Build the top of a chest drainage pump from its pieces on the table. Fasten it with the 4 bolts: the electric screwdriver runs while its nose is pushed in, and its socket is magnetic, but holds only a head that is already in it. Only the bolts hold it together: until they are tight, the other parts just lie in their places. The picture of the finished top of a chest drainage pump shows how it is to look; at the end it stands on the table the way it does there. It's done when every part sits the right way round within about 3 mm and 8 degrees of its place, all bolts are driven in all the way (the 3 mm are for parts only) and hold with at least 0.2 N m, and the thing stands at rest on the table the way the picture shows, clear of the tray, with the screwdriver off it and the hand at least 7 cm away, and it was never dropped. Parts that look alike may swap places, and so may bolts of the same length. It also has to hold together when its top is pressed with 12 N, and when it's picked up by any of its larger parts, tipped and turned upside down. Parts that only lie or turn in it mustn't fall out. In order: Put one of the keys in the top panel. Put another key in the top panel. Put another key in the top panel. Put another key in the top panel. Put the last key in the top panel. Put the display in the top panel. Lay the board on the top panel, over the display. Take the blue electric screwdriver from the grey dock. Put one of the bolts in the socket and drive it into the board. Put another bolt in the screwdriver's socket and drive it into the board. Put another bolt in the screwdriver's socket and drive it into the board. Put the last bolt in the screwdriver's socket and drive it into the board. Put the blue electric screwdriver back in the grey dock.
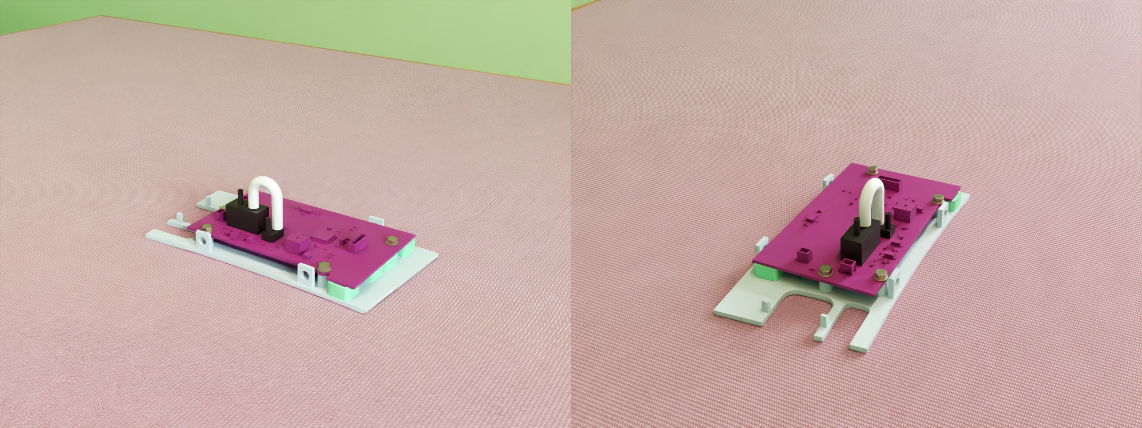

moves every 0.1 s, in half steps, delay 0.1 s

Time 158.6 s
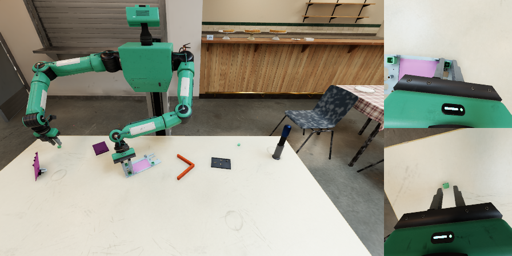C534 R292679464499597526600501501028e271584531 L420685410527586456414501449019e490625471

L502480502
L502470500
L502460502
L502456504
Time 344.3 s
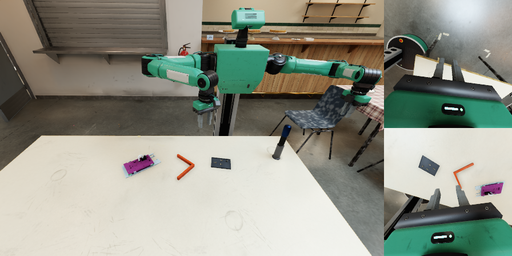C534 R520615425500600500416500446040e449562487 L712619459500600500519500402020e743580546

R597506523
R601506525500496500506
R599504523
R599506521500496498500
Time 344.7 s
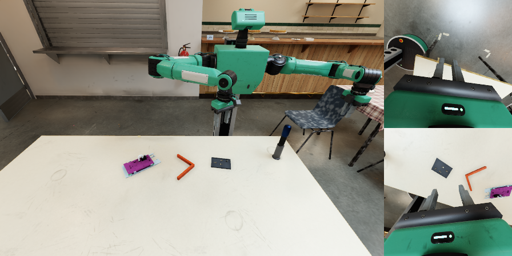C534 R540616430500600500417500444054e460561478 L713619459500600500519500402020e743581546

R599506519500496498500
R599504519e578494459
R599504521500498500500
R599506525500496498500
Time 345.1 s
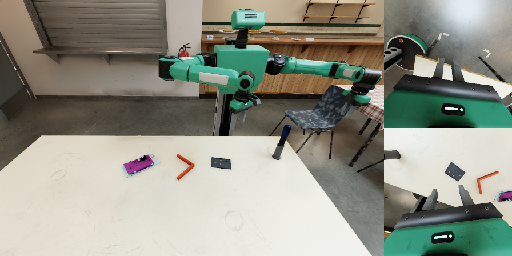C534 R561618434500600500419500442054e475560469 L713619459500600500519500402020e743581546

R598508527500496498500
R597506525
R599504523500496500500
R599504523
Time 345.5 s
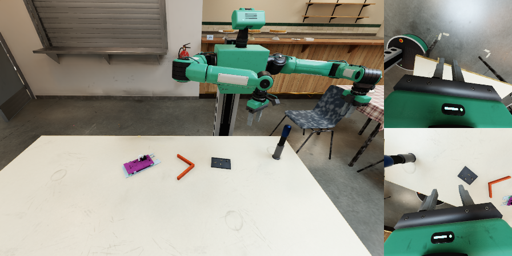C534 R582619438500600500420500440054e493560463 L713619459500600500519500402020e743581546

R597502521498496498500
R597504519498496498500
R601504519
R601506517500498500500
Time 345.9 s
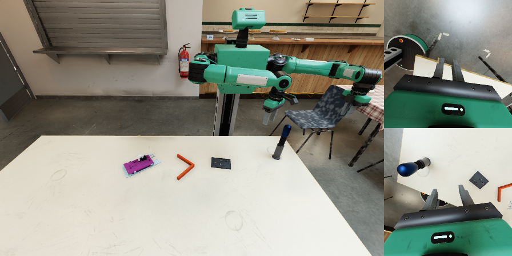C534 R604620442500600500422500437054e512561459 L713619459500600500519500402020e743581546

R599508519500496500500
R591510520
R575510520
R554510516498498498500
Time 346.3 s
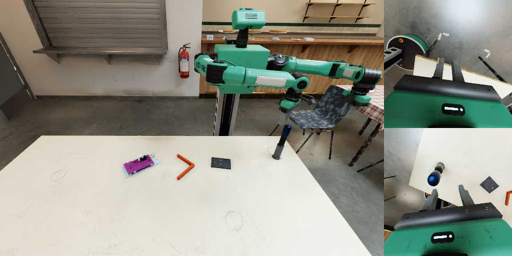C534 R625622446500600501423500436054e533563460 L713619459500600500519500402020e743581546

R531510509
R515508504500498498500
R502504502
hold
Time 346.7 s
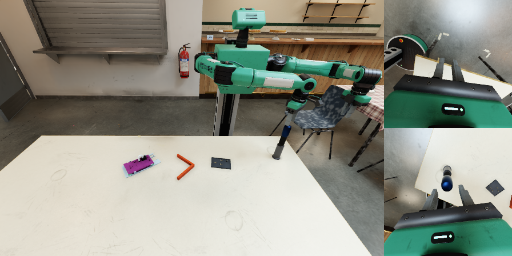C534 R633625448500600500424500435054e541564461 L713619459500600500519500402020e743581546

hold
hold
hold
R498498502
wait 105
R498500504
R499506506
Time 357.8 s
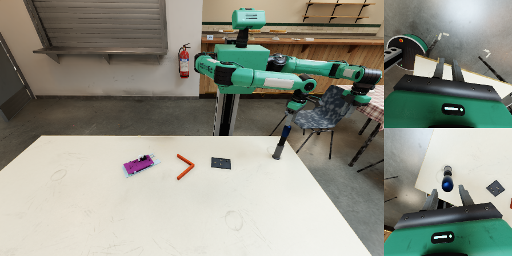C534 R633625448501600500424500435054e541564461 L713619459500600500519500402020e743581546

R497516506498500498500
R497528506
R496542504498500498500
R498556502
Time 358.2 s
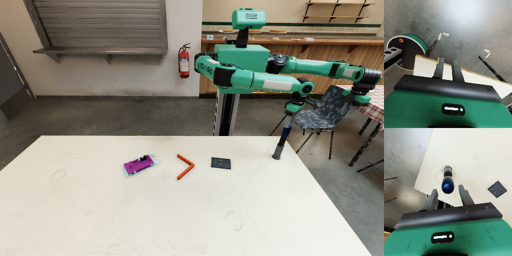C534 R633629448501600499424500435054e540566461 L713619459500600500519500402020e743581546

R496562502
R496560502
R496554502
R498542502
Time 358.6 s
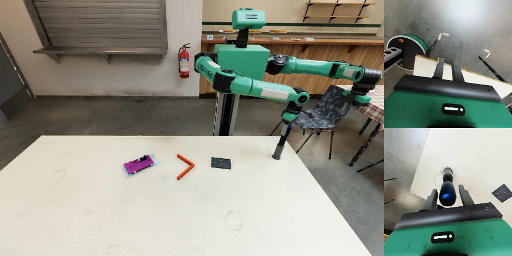C534 R633642448501600499424500435054e540573460 L713619459500600500519500402020e743581546

R498530502
R498518502
R498508502
hold
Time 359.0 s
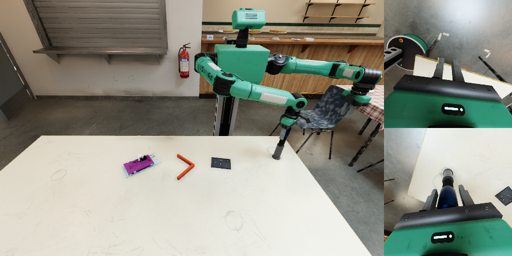C534 R633648449501600499424500435054e541577460 L713619459500600500519500402020e743581546

R498498502
R498498502498500500460
R498498502498500500460
R498498502500500500460
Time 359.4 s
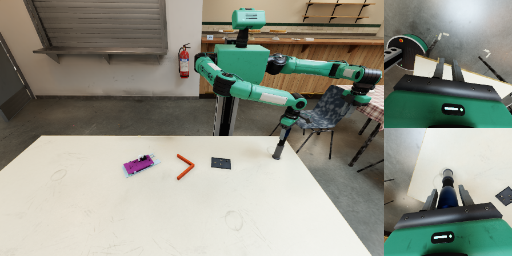C534 R633649449501600498424500435044e541577460 L713619459500600500519500402020e743581546

R498498502500500500463
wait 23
R498496502
R498492502
R498484502
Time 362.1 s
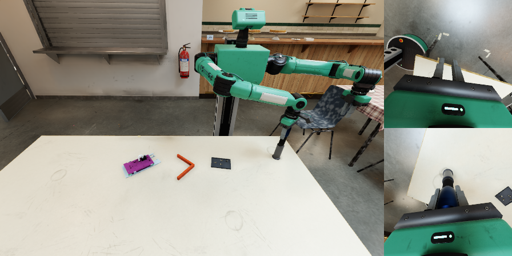C534 R633649449501600498424500435037e541577461 L713619459500600500519500402020e743581546

R498474502
R498464502
R498452502
R498438502
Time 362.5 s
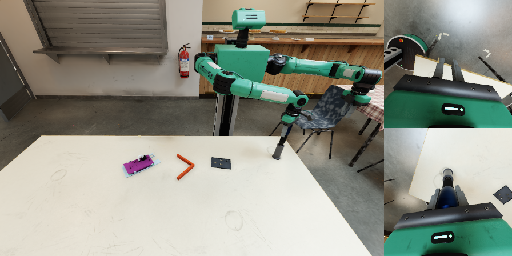C534 R633644449501600498424500435037e541575460 L713619459500600500519500402020e743581546

R496430502e500460502
R498426502
R498424502
R498428504
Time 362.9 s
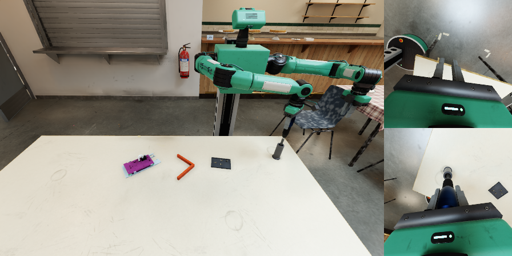C534 R633630448501600498424500435037e540567461 L713619459500600500519500402020e743580546

R496428504
R496436504
R496448502
R498460502
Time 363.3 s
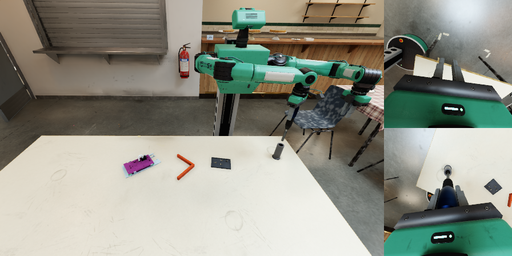C534 R633617449501600498424500435037e540559461 L713619459500600500519500402020e743580546

R498472502
R498484502
hold
hold
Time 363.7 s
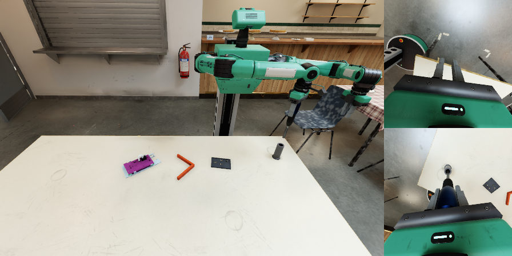C534 R633612449501600498424500435037e540557462 L713619459500600500519500402020e743580546

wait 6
B500497500
B500491500
B500483500
B500476500
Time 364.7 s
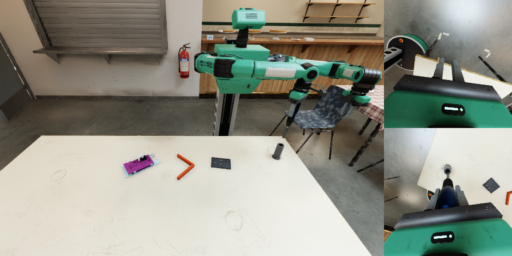C534 R633612449501600498424499435037e538557462 L712619459500600500519500402020e741580546

B500468499
B500461499
B500455499
B500450499
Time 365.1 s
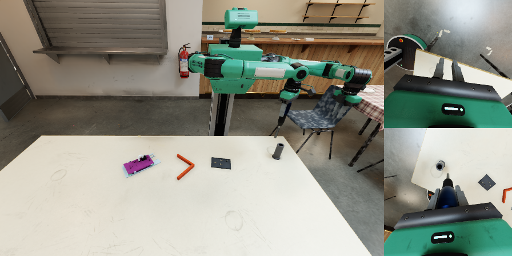C534 R619612449501600498424500435037e525557462 L698619459500600500519500402020e729580545

B500445499
B500438499
B500434499
B500431499
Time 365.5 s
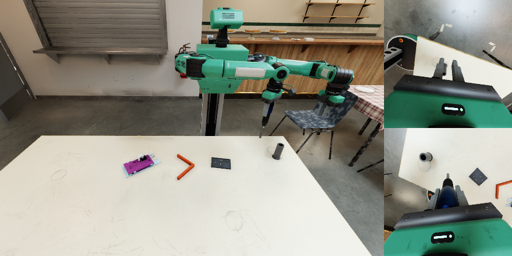C534 R596612448501600498424500435037e502557462 L676619458500600500518500402020e706580545

B500428499
B500426499
B500424499
B500425499
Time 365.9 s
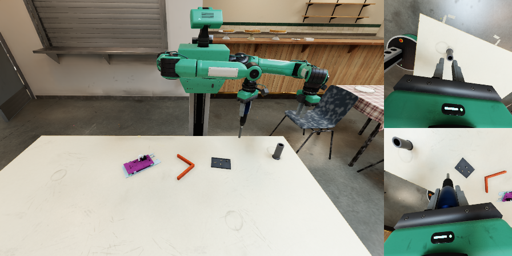C534 R566612448501600498424500436037e472557462 L645619458500600500518500402020e676580544

B500425499
B500426499
B500428499
B500429498
